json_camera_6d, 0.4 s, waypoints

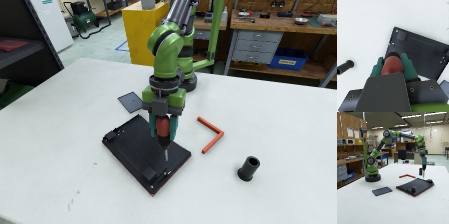R -13 54 435, -3 87 50, -97 -16 21, 41. Camera 542, -2 -73 -69
{"arm": {"position": [-0.013, 0.054, 0.435], "rotation": [-0.260, 0.473, -0.842, -0.965, -0.156, 0.211], "gripper": 0.041}}

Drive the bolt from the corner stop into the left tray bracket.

{"arm": {"position": [-0.022, 0.066, 0.436], "rotation": [-0.294, 0.465, -0.835, -0.955, -0.174, 0.239], "gripper": 0.031}}
